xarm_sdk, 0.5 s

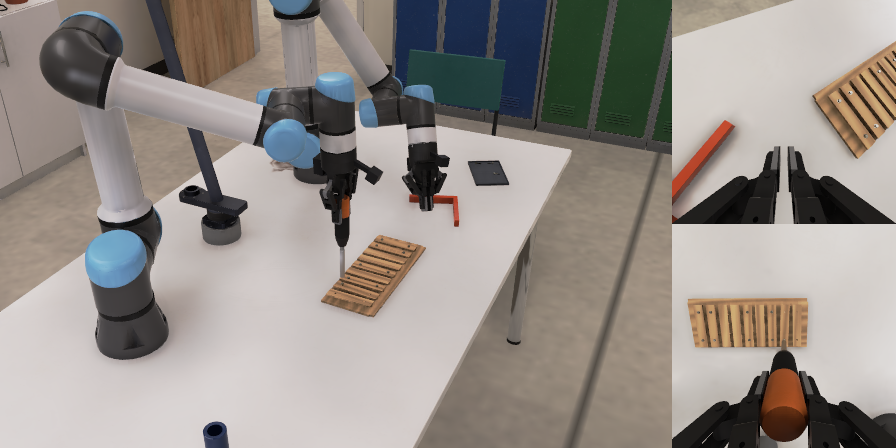R 390 -80 217, 3 0 -100, -2 -100 0, 32. L 456 277 70, 28 -41 -87, -58 -79 19, 8. Camera 1014 -1300 1013, -40 76 -52, 89 45 -2
right.set_servo_cartesian([389.6, -80.1, 217.4, -179.9, -1.6, -1.2])
right.set_gripper_position(323)
left.set_servo_cartesian([455.6, 277.4, 69.9, 167.5, -27.1, -30.2])
left.set_gripper_position(80)

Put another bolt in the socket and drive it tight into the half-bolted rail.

right.set_servo_cartesian([389.5, -80.2, 218.1, -179.9, -1.7, -1.2])
right.set_gripper_position(146)
left.set_servo_cartesian([468.4, 401.7, 71.9, 169.1, -17.4, -9.3])
left.set_gripper_position(90)
